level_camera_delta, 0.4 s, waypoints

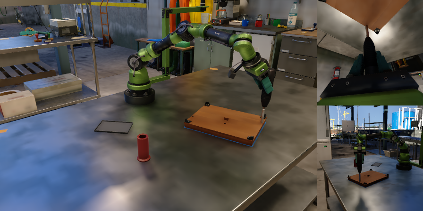R 419 346 945, 55 83 12, -21 0 98, 37. Camera 534, -1 40 91, 100 2 0

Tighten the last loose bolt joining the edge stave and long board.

R500507500500500500491
